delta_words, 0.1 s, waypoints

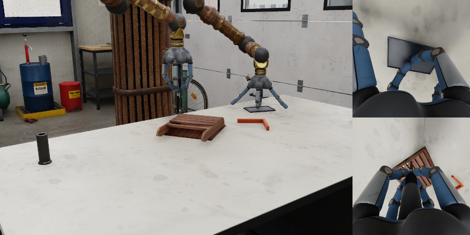R 3 313 1670, 0 100 -1, 98 0 -20, 23, tips 0 -23 179, 23 -1 179, 1 20 178, -20 0 179. L 444 490 1964, -1 100 -1, 33 1 94, 7, tips 0 13 163, 143 0 160, 0 -13 163, -142 0 161. Base. Camera 1266, 0 27 96, 100 2 0

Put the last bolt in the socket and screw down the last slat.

R right 1 down 2 tipaway 0 close 14t499531480i456501465m500457465r544499465 L right 1 down 15 near 2 ccw 3 close 1t500500500i503500497m500500500r497500497 B500500500
